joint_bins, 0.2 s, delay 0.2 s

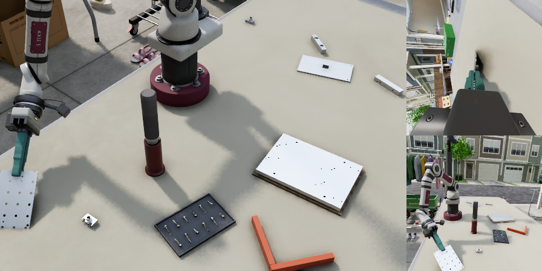R joints 115 57 107 90 66 -91, -28 -511 58, 54 -71 -46, -28 36 -89, 2. Camera 716 -785 821, -45 57 -69, 77 63 1

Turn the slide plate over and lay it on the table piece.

125 109 138 128 121 141 0
